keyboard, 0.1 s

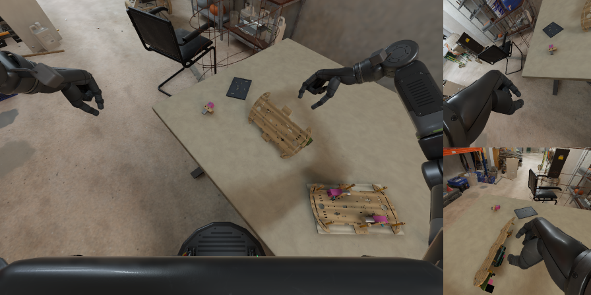R 291 413 443, -45 85 -28, -54 -1 84, 28, tips 15 17 124, 15 77 125, 6 44 74, -10 40 66, -21 39 60. L -325 330 325, 0 100 0, -18 0 -98, 0, tips 15 -36 124, 16 -58 125, 6 -43 74, -10 -40 66, -21 -39 59. Base. Head 0 55. Camera 586, 0 85 53, 100 0 0

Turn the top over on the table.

R> d2 f18 w1 k3 j5 z6
